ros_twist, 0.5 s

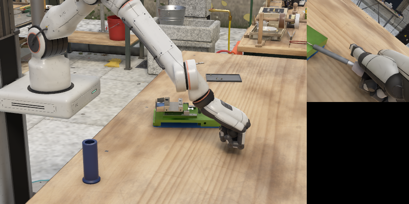R 754 -200 742, -2 8 -100, 96 28 1, 0, tips 94 135 113, 31 50 93, 8 50 79, -16 49 76, -40 57 86. Base. Camera 948 -1615 1415, -27 90 -34, 96 29 0

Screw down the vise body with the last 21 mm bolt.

twist: {linear: {x: 0.009, y: 0.002, z: -0.005}, angular: {x: 0.05, y: -0.10, z: 0.02}}
gripper: {position: 0.000}
thumb: {thumb_x: 0.000, thumb_y: 0.000, thumb_z: 0.000}
index: {index_x: 0.000, index_y: 0.000, index_z: 0.000}
middle: {middle_x: 0.000, middle_y: 0.000, middle_z: 0.000}
ring: {ring_x: 0.000, ring_y: 0.000, ring_z: 0.000}
little: {little_x: 0.000, little_y: 0.000, little_z: 0.000}
cmd_vel: {linear: {x: 0.000, y: 0.000}, angular: {z: 0.000}}
